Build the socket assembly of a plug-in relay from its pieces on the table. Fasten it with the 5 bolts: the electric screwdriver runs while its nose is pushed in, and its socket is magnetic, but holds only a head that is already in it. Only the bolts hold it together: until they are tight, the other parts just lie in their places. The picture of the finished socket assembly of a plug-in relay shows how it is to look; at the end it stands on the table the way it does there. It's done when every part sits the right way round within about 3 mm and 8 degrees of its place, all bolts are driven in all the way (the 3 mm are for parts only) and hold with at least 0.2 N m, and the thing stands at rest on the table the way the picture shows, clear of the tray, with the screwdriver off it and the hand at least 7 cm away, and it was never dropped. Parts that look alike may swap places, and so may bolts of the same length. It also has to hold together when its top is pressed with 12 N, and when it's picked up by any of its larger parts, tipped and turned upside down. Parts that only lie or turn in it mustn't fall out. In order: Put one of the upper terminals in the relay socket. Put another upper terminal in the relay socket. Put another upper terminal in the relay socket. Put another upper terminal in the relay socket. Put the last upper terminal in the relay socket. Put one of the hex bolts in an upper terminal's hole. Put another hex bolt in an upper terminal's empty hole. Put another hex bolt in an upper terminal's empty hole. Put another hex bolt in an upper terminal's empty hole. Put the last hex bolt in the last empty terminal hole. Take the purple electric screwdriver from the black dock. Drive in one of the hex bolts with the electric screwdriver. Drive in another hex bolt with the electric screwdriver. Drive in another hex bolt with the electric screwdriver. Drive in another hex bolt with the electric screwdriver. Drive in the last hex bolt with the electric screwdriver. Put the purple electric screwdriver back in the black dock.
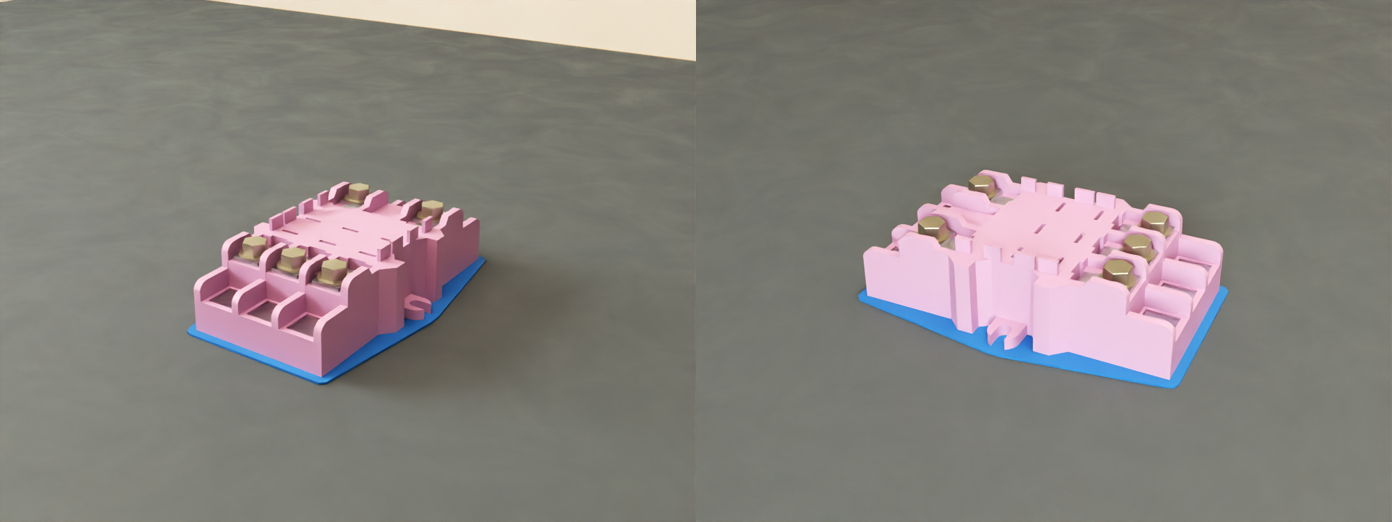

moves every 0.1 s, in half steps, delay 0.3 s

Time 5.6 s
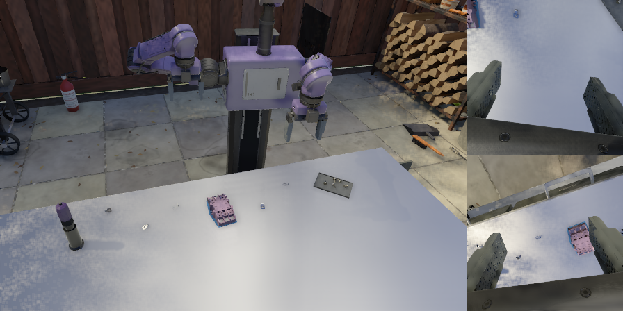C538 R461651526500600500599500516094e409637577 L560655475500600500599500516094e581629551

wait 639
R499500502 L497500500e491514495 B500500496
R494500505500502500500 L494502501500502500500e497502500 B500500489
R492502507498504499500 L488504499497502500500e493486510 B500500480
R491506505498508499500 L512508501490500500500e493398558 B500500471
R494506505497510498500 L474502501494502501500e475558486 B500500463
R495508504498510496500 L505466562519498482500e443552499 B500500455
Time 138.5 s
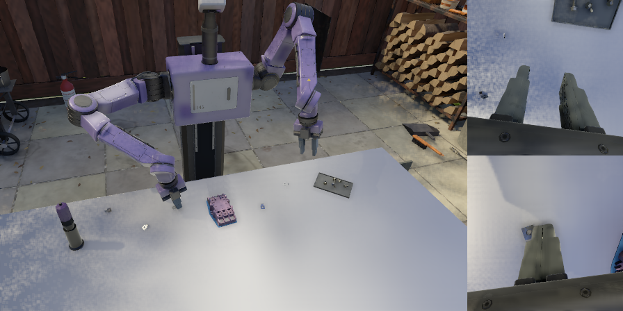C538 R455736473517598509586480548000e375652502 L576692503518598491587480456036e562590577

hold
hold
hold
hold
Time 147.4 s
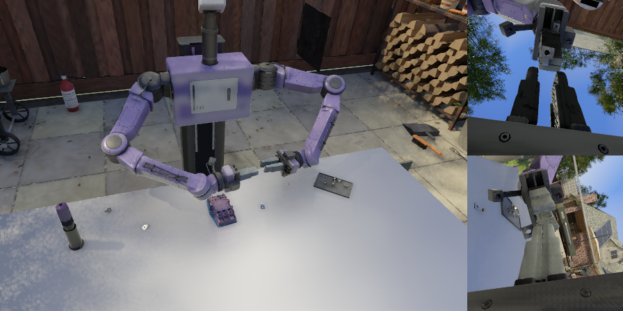C538 R527701487590500543504401490000e401686494 L533699492412487454545510411018e611662581

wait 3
L496498499500496500500
L491498498499492502500
L482496497500484503500
L476496495499480504500
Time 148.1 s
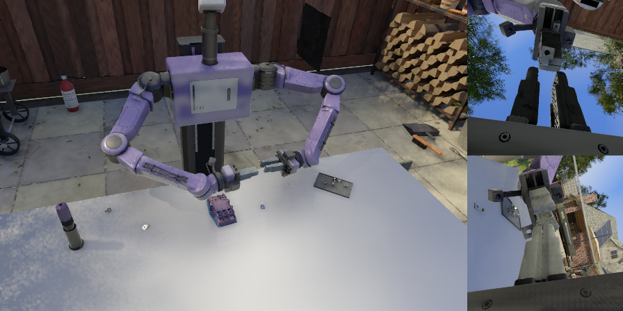C538 R527701487590500543504401490000e401686494 L533699492412487454545510411018e611662581

L475496493500482503500
L478496493
L485496493
L490496493
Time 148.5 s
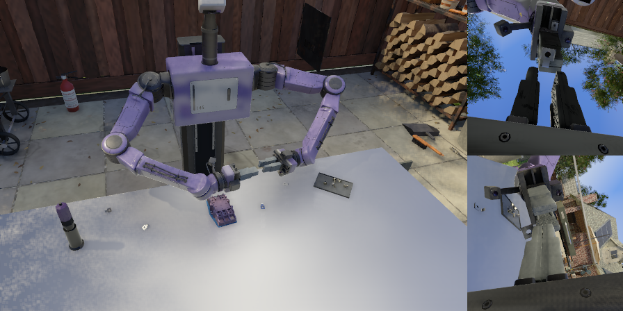C538 R527701487590500543504401490000e401686494 L531699491416486448551510414018e611663582

hold
L497498498
hold
L500500500499500502482
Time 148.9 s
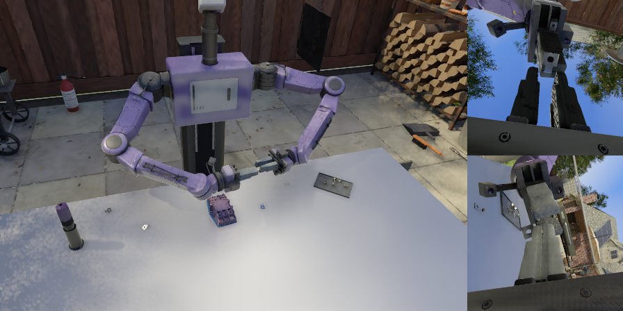C538 R527701487590500543504401490000e401686494 L528698490418485445555510417018e611664582

L500500500
hold
hold
hold
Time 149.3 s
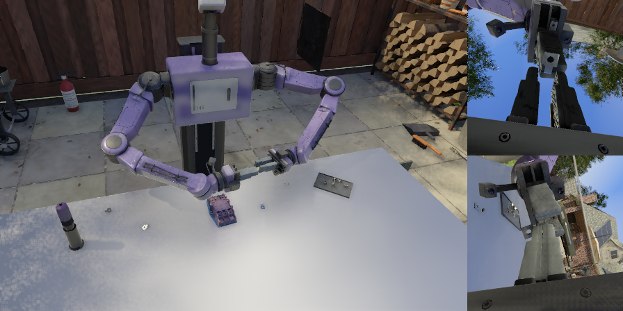C538 R527701487590500543504401490000e401686494 L528698490418485445554510417012e611664581

hold
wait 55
R500500500500500500514
R500500500500500500511
hold
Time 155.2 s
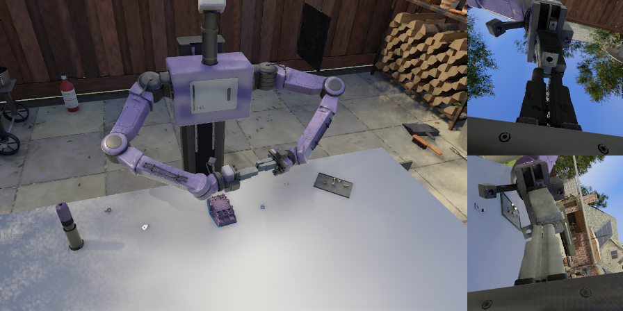C538 R527701487590500543504401490000e401685494 L528698490418484445555510417007e611664581

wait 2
R497500498
R491500495
R479500489
R465500483496500499500 L498500499501500498500
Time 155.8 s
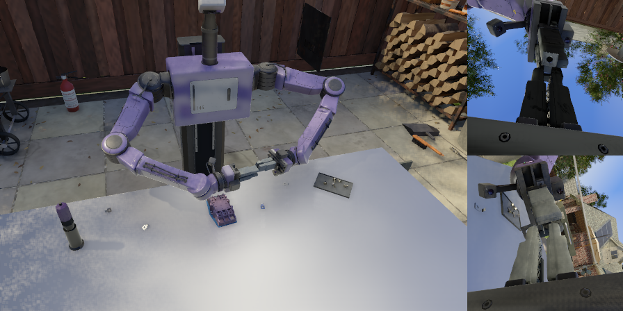C538 R527701487590500543504401490011e401685494 L528698490418484445554510417007e611664581

R449504478489500501500 L498498493504498498500
R435510476475498506508 L495498484512496494500
R425520473458496508500 L490494464523492490500
R419526471443492512500 L480492447537488485500
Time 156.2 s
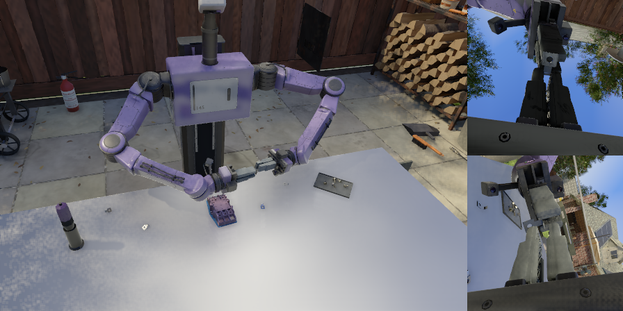C538 R524701486590500543504400491011e399685495 L528698490418485445554510417007e611664581

R414532467433490514500e450458512 L472492431547482481500
R410534463429486516500 L469494426555478477500
R407538464428482518500 L468498427558474474500
R407540464428478518500 L469502436558472474500
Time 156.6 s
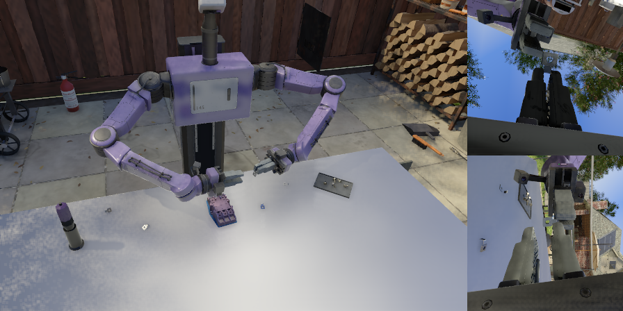C538 R512704481589514543509401515019e391680496 L526697483420497440559518421007e611662580

R407538467430474519500 L469506446557470475500
R407536467431470520500e466472514 L469512456555466474500
R404536467433466522500 L465518463555464474500
R404536467436462521500 L464524472555460474500
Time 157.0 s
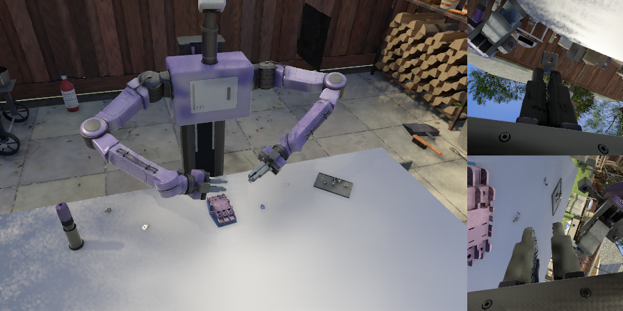C538 R497711475582540540514416553019e384673499 L520697472431527433572532438007e609655571

R403534466437460522500 L462530481555456474500
R403532466440458522500 L459538491555452471500
R402530467443454525500 L458546503552448469500
R403528466445450526500 L455552513550446468500e392452394
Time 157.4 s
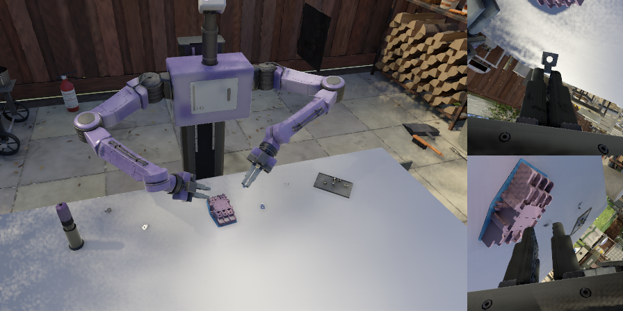C538 R481716469569563535509444582019e378669501 L515701465450557435586536465007e604653560

R402528463448448528500e486490512 L455560526548444467500
R402528460450446529500 L455564536546444467500
R403530458454446530500 L456568544540448468500
R403528458458444531500 L460564542532458472500
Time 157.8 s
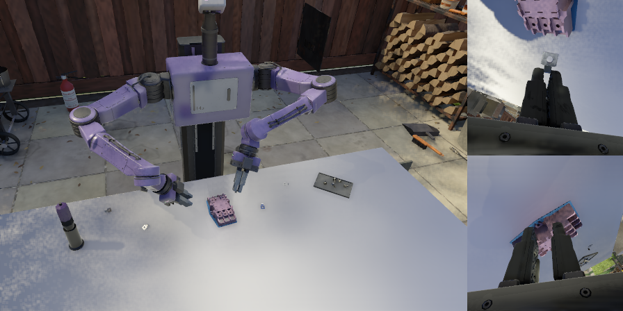C538 R465721464552581527491473596019e374665504 L508708466479581445597526501007e590645543

R405526460462442534500 L472558534520470480500
R406524461466442534500 L483544522511482489500
R417522464470448532500e494502505 L494530511
R432516470476456527500 L499516504
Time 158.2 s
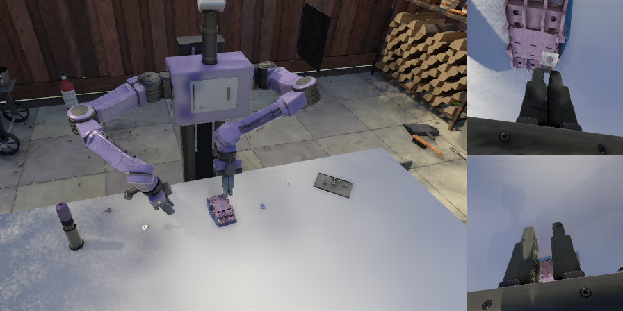C538 R450726457530594517464495593019e372664505 L501719472508592462595505531007e570641530

R453512482485470519500
R472506491493482512500 L500500500
R488504496497492508500
R496502499498496503500
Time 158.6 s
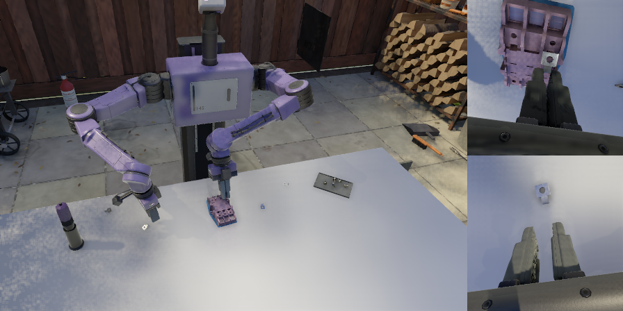C538 R436729451510599507440501580019e371663506 L500724474513593465593501537007e564643527

hold
hold
hold
L500500500
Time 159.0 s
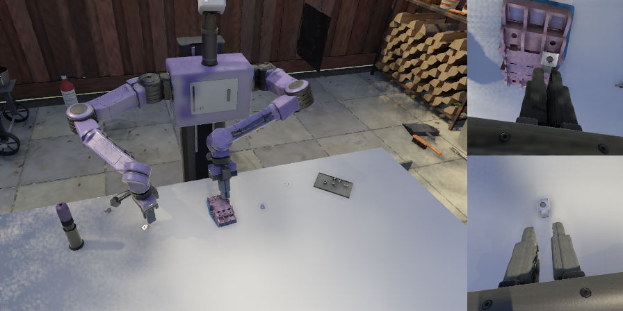C538 R434730451506600505435500576019e371663507 L500724474513593465593501537007e564643527

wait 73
L500502500
L502506501
L502508501
L502510504
L499510504
L498510506
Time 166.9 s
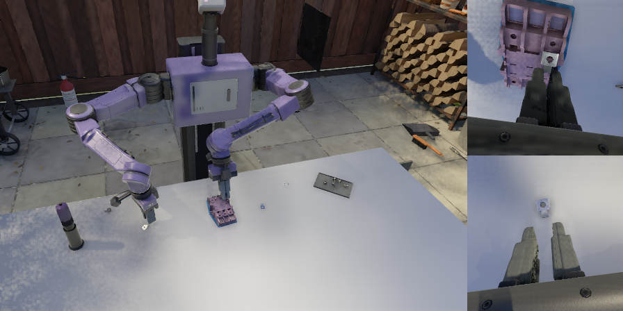C538 R434730451506600505435500576019e371663507 L500725474513593465593501537007e564643527

L497510508
L497508508
L498506506
L499506504
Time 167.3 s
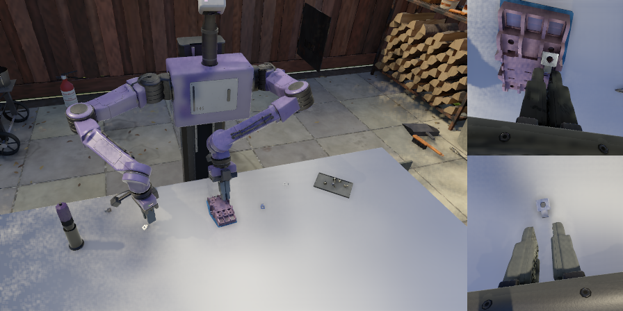C538 R434730451506600505435500576019e371663507 L500726475513593465593501537007e564644527

hold
L499504502
hold
hold
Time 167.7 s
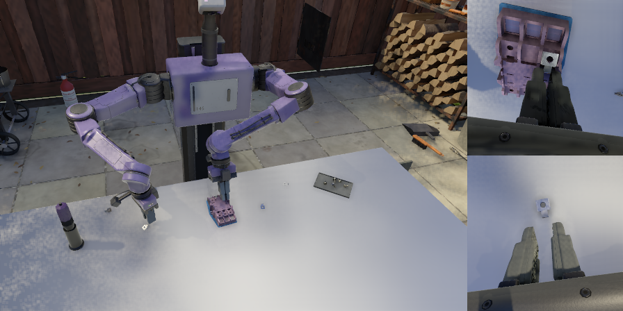C538 R434730451506600505435500576019e371663507 L499727475513593465593501537007e563645526

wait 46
L502498501
hold
hold
hold
hold
hold
hold
hold
hold
hold
L499500502
hold
hold
hold
hold
hold
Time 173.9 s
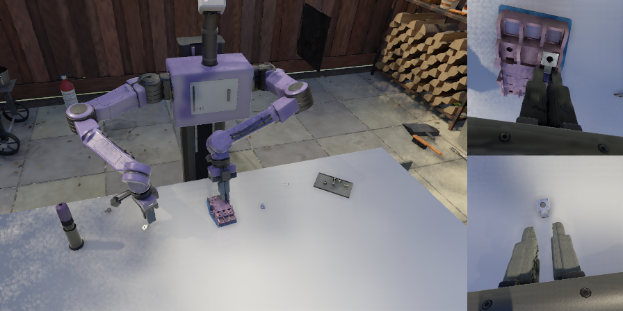C538 R434730451506600505435500576019e371663507 L499728476513593465593501537007e563645526

hold
hold
hold
hold
hold
hold
hold
hold
hold
hold
hold
hold
hold
hold
hold
hold
hold
hold
hold
hold
hold
hold
hold
hold
hold
hold
hold
hold
hold
hold
hold
hold
hold
hold
L500502500
hold
hold
hold
L500500500
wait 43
L500500500500500500515
L500500500500500500507
hold
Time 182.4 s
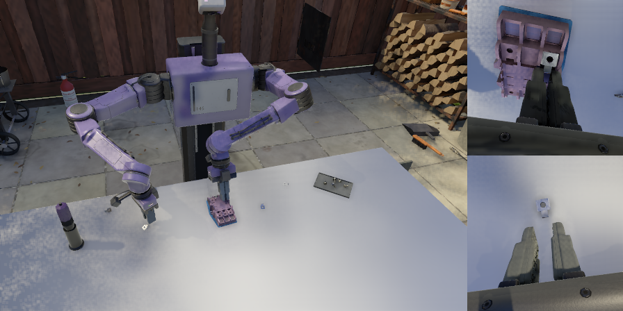C538 R434730451506600505435500576019e371663507 L499728476513593465593501537007e563645526

hold
hold
hold
hold
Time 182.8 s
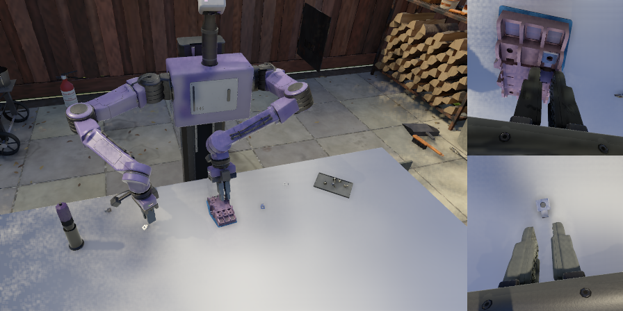C538 R434730451506600505435500576019e371663507 L499728476513593465593501537014e563645526

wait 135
R500502500
R500506500
R500514500
R500524503
R500530503
R500530503
R499526502
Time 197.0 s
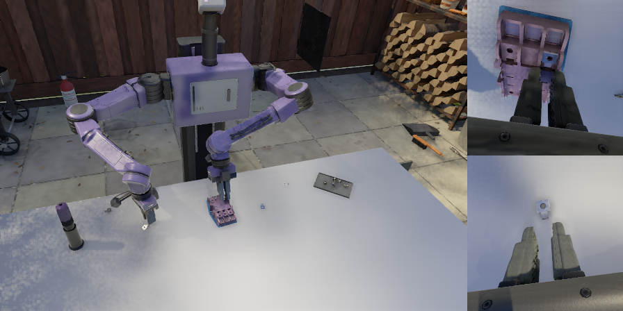C538 R434731451506600505435500576019e371663507 L499728476513593465593501537014e563645526

R499518502
R499512502
hold
hold
